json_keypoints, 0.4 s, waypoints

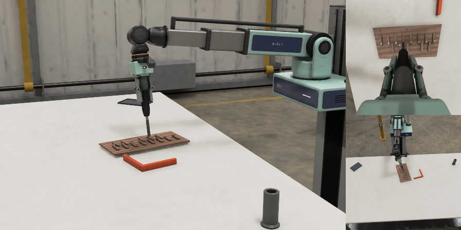R 763 17 175, -4 20 -98, 98 18 0, 29. Base. Camera 1272 1816 601, -31 -91 -26, -95 33 -1
{"arm": {"points": [767.5, -6.8, 292.1, 738.8, 12.3, 174.5, 787.4, 21.1, 174.5]}, "base": [0.0, 0.0, 0.000]}

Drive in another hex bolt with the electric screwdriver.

{"arm": {"points": [767.5, -6.8, 288.1, 753.2, 14.9, 170.5, 772.9, 18.5, 170.5]}, "base": [0.0, -0.2, 0.000]}
